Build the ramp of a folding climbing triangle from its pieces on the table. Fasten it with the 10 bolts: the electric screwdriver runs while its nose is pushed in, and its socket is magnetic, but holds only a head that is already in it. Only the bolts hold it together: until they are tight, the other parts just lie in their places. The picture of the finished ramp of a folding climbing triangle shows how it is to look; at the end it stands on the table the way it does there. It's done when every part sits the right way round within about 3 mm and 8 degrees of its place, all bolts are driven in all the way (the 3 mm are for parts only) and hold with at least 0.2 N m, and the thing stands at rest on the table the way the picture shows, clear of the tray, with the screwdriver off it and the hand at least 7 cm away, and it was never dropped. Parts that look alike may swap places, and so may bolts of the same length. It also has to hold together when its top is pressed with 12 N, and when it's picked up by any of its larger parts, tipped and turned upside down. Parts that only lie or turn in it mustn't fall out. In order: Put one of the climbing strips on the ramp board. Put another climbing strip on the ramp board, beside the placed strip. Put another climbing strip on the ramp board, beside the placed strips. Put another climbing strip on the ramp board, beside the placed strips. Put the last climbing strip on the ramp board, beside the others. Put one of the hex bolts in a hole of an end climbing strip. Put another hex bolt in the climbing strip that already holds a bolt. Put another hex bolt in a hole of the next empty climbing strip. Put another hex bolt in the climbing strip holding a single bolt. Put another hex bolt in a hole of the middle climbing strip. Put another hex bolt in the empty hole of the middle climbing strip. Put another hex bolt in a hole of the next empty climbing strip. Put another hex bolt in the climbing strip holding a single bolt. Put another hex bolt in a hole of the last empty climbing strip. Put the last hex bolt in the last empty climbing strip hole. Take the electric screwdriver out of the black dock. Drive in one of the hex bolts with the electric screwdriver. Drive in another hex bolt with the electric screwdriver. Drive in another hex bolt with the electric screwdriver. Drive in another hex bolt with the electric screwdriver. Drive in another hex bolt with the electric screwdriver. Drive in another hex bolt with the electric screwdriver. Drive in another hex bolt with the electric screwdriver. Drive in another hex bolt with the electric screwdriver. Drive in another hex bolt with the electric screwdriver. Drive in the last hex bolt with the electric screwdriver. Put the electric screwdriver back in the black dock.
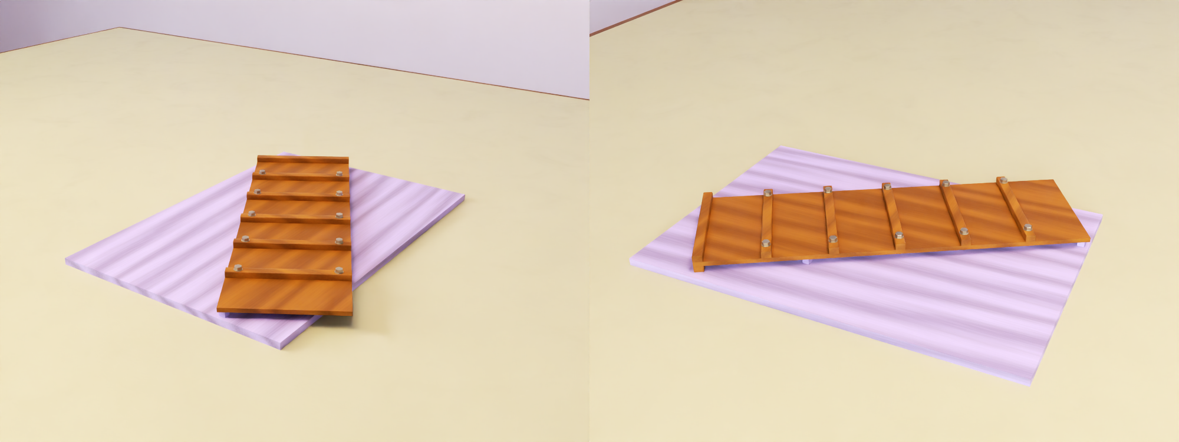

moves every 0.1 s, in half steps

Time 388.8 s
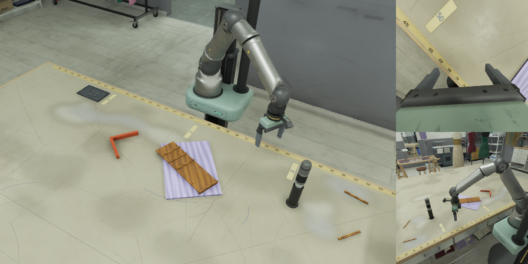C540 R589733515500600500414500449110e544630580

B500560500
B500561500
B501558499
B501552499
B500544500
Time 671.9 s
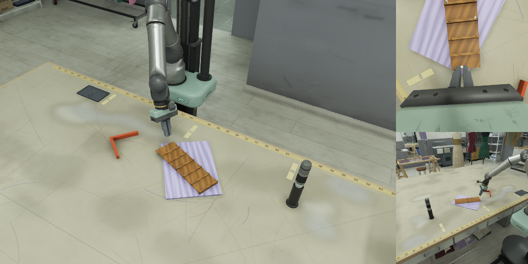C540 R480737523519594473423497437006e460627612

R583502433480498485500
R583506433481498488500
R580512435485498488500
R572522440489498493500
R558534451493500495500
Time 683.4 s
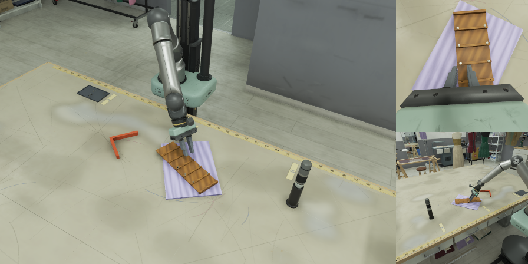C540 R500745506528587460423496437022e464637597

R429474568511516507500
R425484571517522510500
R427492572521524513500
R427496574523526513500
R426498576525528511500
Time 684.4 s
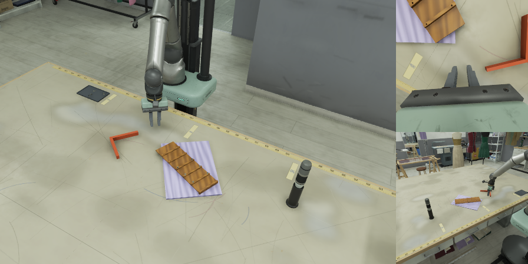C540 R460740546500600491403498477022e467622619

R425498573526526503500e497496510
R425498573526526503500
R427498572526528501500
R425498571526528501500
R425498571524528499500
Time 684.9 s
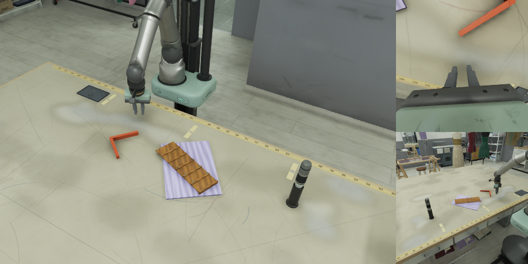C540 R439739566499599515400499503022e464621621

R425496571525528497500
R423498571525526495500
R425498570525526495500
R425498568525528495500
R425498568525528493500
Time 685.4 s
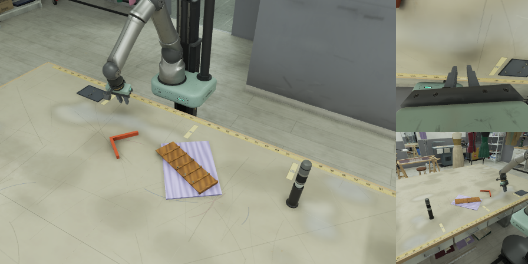C540 R418738585510593536404500529022e455625618

R425500570523528491500
R427500570521526490500
R425502571522526489500
R423502571522528489500
R421500571522528487500
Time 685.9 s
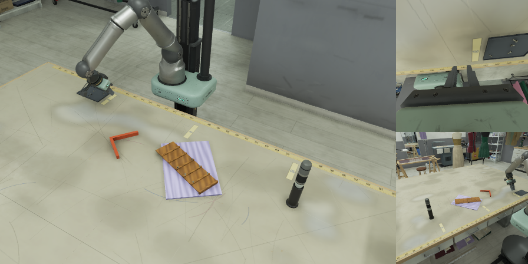C540 R397738604531582549415500553022e439633613

R423500569520526486500
R425504568518526486500
R429504570518524486500
R431510568516520488500
R438520563509516489500
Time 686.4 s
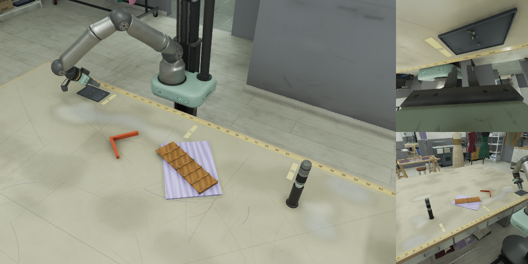C540 R377739623553567552430500572022e418648612

R452530547505510495500
R471538527502504498500
R487530510
R496514503
R500502500
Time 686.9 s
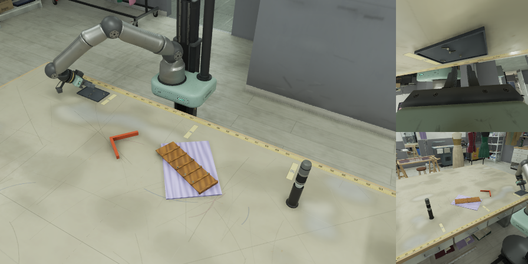C540 R370746630558564550434501575022e409656614

hold
hold
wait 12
R500504500500500500490
R502514500502502500500
R506522503502504500500
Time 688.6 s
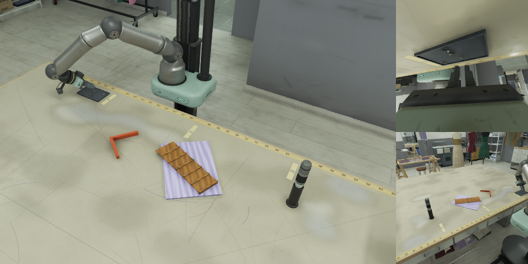C540 R370748630558564550434500575012e409657613

R506524503500504498500
R502522500500504500500
R500518500
R500512500
R500510500
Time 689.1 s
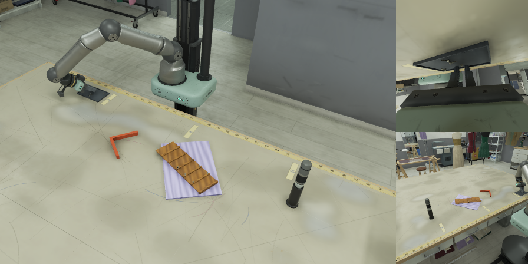C540 R371753631559564549436500577012e407660613

R498508500
hold
R500502500
R500502500
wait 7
R500502500500500500488
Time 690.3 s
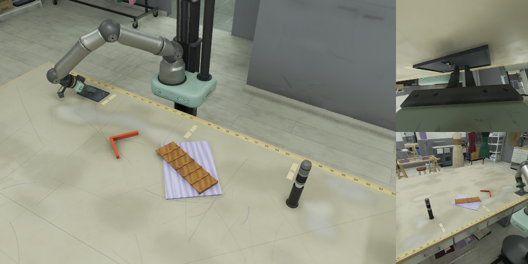C540 R370754631559564549436500577012e406661613

hold
hold
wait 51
R502492500
R506466497
R516442486498498502500
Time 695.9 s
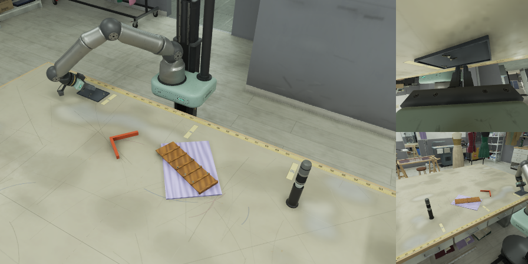C540 R371749630559564549436500577006e408659613

R531436463495492505500
R545444443493484509500
R559460431488478513500e580434486
R565476427484476514500
R565486425480474514500
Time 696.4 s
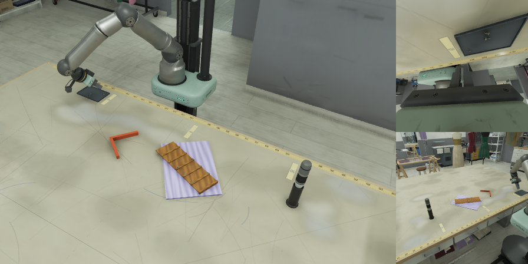C540 R386737613542575551423500564006e427641611

R563492427480472514500
R563496427480472514500
R565500427478472513500
R563500425476472511500
R564500423477474509500
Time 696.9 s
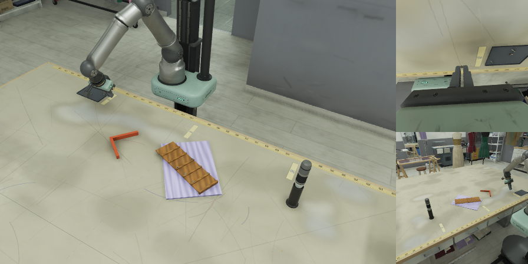C540 R404737593519589542409500541006e445629615

R564500421477474509500
R564500423477472509500
R563500425477472507500
R563500425475472505500
R563498427475472503500
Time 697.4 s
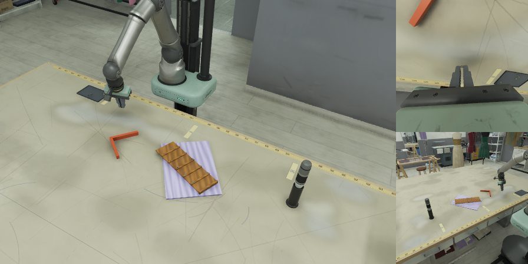C540 R421737572503597524401500515006e456624618

R563500427475472503500
R561502427474474501500
R563502427474474499500
R561500429476472499500
R563500429476472497500
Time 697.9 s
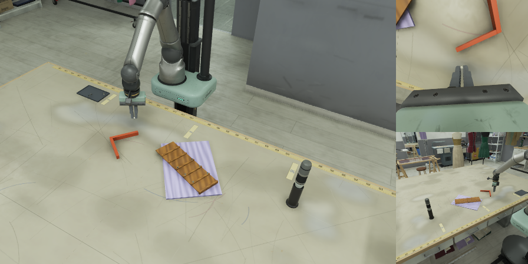C540 R439737552500600501401500489006e461623619

R563500427474472495500
R561502427474472495500
R561502427474472495500
R561500427475472493500
R559500427477474491500
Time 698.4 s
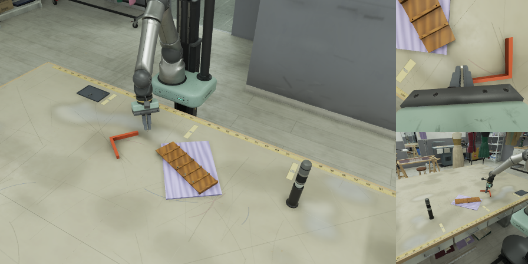C540 R456737532508597479407500463006e461624616

R559502425477474489500
R560502423477472487500
R560504421477472487500
R560510421479474487500e471538456
R558516422481476488500
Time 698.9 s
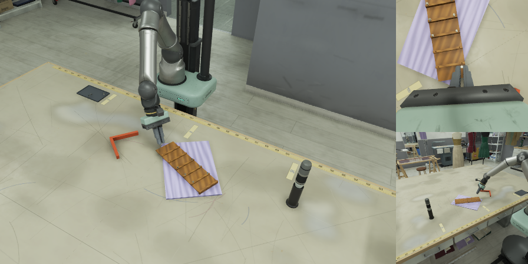C540 R473739510526590465420500441006e455632606

R555524430487484490500
R545532445493492493500
R528538469496496498500
R508534487
R502518496
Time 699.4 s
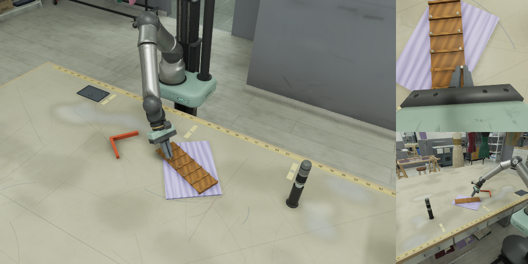C540 R481747500532587462423500436006e453642595

hold
hold
hold
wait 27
R500502500
R500506500
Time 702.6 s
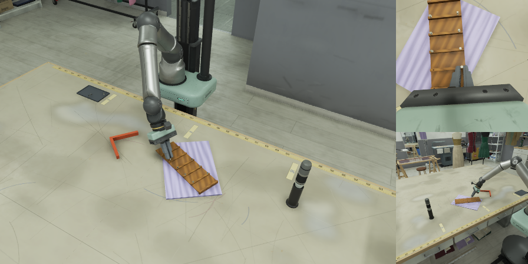C540 R481748500531587462423500436006e453642595

R500508502
R500508502
R500506500
R500506500
R500504500
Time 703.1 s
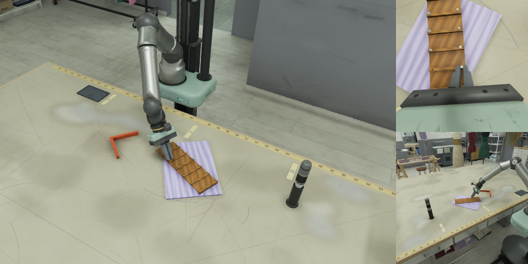C540 R481749501532587462423500436006e452643594

R500504500
R500504500
hold
hold
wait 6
R500502500
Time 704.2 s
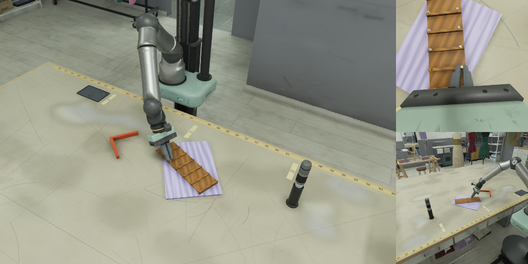C540 R481750501531587462423500436006e452644594

R500504500
R500504500
R500504500
hold
R500502500500500500514
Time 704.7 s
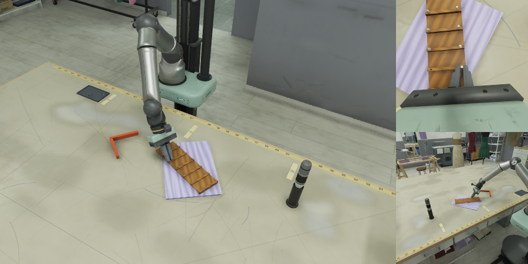C540 R481751500531587462423500436009e452644593

R500500500500500500507
hold
hold
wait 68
R498492504
R493470511
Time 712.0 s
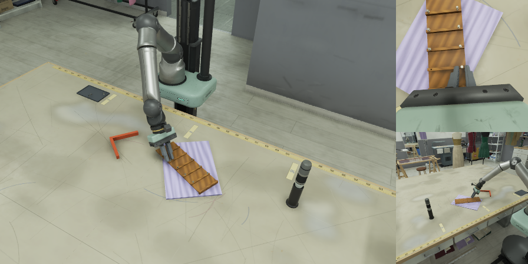C540 R481750501531587462423500436013e452644594

R483456522502506500509
R469460539507520505500
R460472548509528507500
R460482550511532507500
R458490547513534506500
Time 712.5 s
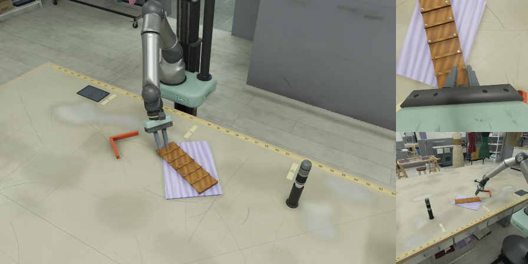C540 R472741511521590462413500451022e458633604

R464492544513534506500
R464496544513534506500
R466500544514534504500
R466500544514534504500
R464500546514534504500
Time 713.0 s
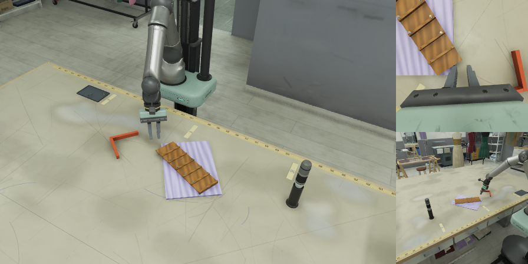C540 R463740523506595470402500482022e467627610

R462498546514534502500
R462498544514534500500
R465498542514534500500
R467498542514532500500
R466500544514532498500e512498503
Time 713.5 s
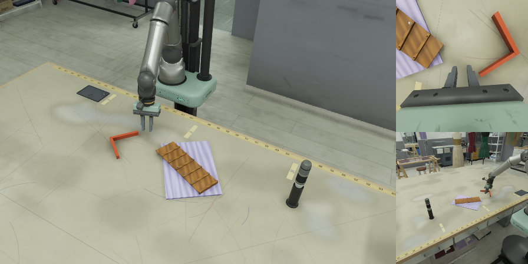C540 R453740535497598482401500514022e471625614

R464500544514534498500
R464500544515534496500
R464500544515534496500
R464500544513534495500
R464498544511534493500
